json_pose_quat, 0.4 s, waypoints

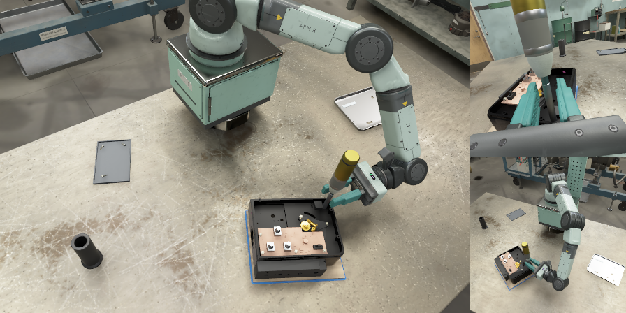R 472 -2 117, -23 -97 -5, -97 23 1, 28. Camera 662 -489 829, -46 40 -80, 57 82 8
{"arm": {"position": [0.472, -0.002, 0.117], "rotation": [0.544, 0.453, -0.563, 0.425], "gripper": 0.028}}

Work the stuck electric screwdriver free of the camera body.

{"arm": {"position": [0.471, -0.009, 0.116], "rotation": [0.544, 0.454, -0.563, 0.425], "gripper": 0.031}}
